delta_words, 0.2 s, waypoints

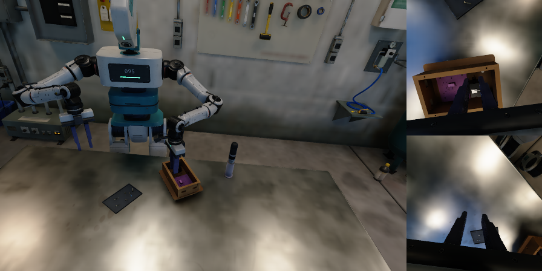R -487 677 843, 12 98 -17, 84 0 54, 37. L -74 779 842, -1 100 -1, -48 1 88, 23. Base. Camera 855, 5 56 83, 100 -9 0

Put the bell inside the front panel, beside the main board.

R right 0 L right 1 down 3 tipaway 0 close 23 B500500500
